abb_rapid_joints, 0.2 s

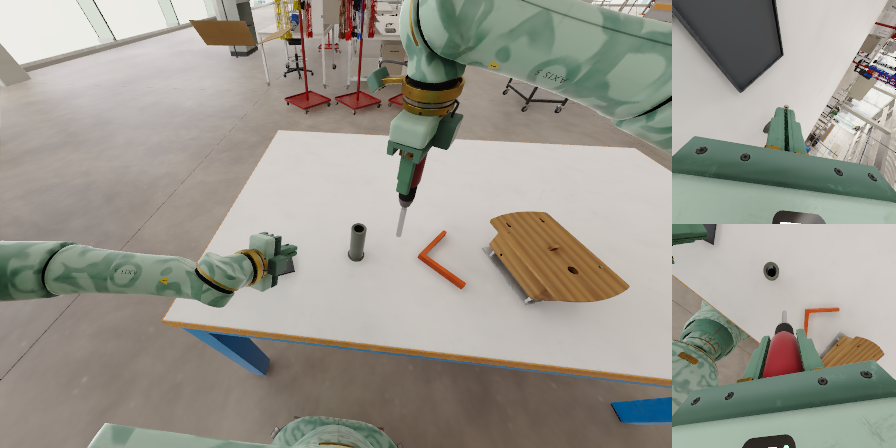R joints 113 23 -82 94 145 -131 60, 499 -86 1068, 7 -6 -100, 86 -50 9, 35. L joints 78 56 -105 130 18 -61 20, 488 149 842, 73 -34 -59, 60 -8 79, 2. Torso joints 265. Base. Head 6 48. Camera 176 8 1299, 67 6 -74, 10 -100 0
T_ROB_R: MoveAbsJ [113.2,22.6,-82.3,94.1,145.4,-130.8,60.3], vmax, fine, tool0;
T_ROB_R: g_MoveTo 34.8;
T_ROB_L: MoveAbsJ [78.3,56.1,-105.0,130.0,17.6,-61.3,20.2], vmax, fine, tool0;
T_ROB_L: g_MoveTo 2.3;
Set_torso [265.4];
Set_base [0.0,0.0,0.0];
Set_head [5.5,47.7];

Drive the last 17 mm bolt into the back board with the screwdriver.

T_ROB_R: MoveAbsJ [112.4,15.9,-80.9,88.1,145.1,-130.7,61.3], vmax, fine, tool0;
T_ROB_R: g_MoveTo 24.2;
T_ROB_L: MoveAbsJ [78.3,54.2,-108.2,129.4,7.8,-62.7,11.4], vmax, fine, tool0;
T_ROB_L: g_MoveTo 5.1;
Set_torso [266.8];
